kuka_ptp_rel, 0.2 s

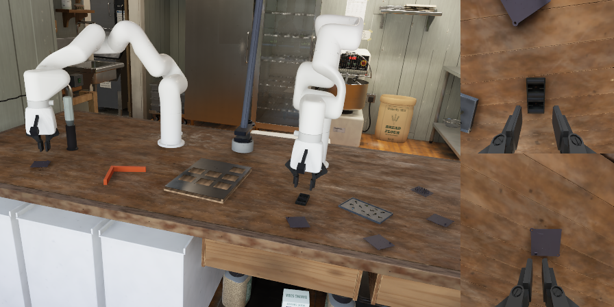R joints 93 -39 -125 108 -39 55 -39, 481 -672 81, 0 0 -100, 44 -90 -1, 14. L joints 20 -4 -18 151 -2 33 -3, 418 317 70, 0 0 -100, -11 -99 0, 45. Camera 1652 373 604, -91 -24 -35, -27 96 5

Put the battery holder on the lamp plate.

R: PTP_REL {A1 0.23, A2 -0.41, A3 -0.32, A4 -0.11, A5 -0.36, A6 -0.22, A7 0.12}
L: PTP_REL {A1 -0.01, A2 -0.03, A3 -0.01, A4 -0.09, A5 0.04, A6 0.24, A7 0.13}
